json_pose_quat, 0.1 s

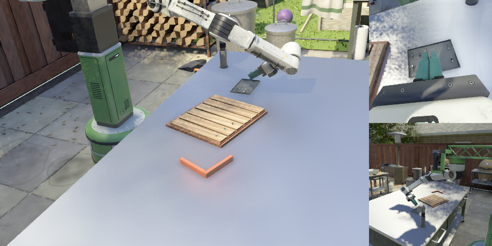R 717 80 824, -81 9 -57, 11 99 0, 6. Base. Camera 1255 -1514 1559, -44 75 -50, 89 45 -10
{"arm": {"position": [0.717, 0.080, 0.824], "rotation": [0.461, -0.047, -0.886, -0.026], "gripper": 0.006}, "base": [0.000, 0.000, 0.000]}

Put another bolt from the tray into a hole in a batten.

{"arm": {"position": [0.723, 0.030, 0.833], "rotation": [0.369, -0.051, -0.928, -0.018], "gripper": 0.004}}
